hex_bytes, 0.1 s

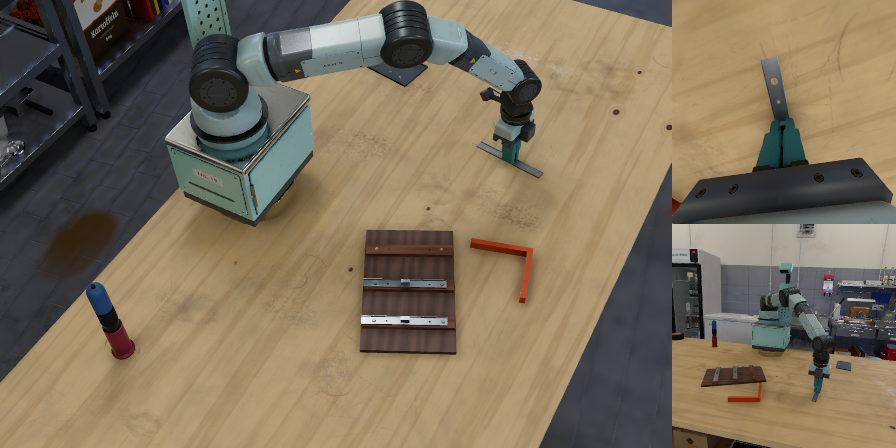R 318 1449 1395, 1 100 0, 65 0 76, 7. Camera 1465, -5 77 64, 100 6 0

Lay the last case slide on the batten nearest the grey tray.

800800800800800800F53
